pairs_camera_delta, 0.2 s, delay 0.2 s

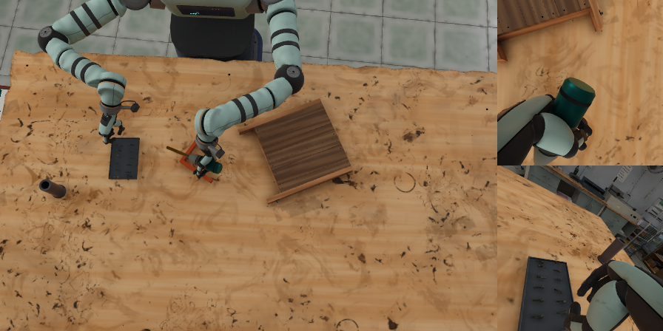R -436 -96 1458, 16 36 92, -65 74 -18, 4, tips 15 27 91, 15 52 92, 6 37 62. L -157 27 1349, -55 80 24, -38 2 -93, 0, tips 14 -44 99, 19 -44 104, 4 -34 99. Base. Camera 1466, 1 -25 -97

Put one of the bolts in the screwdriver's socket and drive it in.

R: position x=+12 y=+42 z=+18 rotation rx=-0.6 ry=-1.0 rz=-4.2 grip=+1 thumb thumb_x=+0 thumb_y=+0 thumb_z=+0 index index_x=+0 index_y=+0 index_z=+0 middle middle_x=+0 middle_y=+0 middle_z=+0 | L: position x=+0 y=-1 z=-1 rotation rx=+0.2 ry=+0.1 rz=+0.0 thumb thumb_x=+12 thumb_y=-16 thumb_z=-10 index index_x=-3 index_y=+17 index_z=-9 middle middle_x=+0 middle_y=+0 middle_z=-1
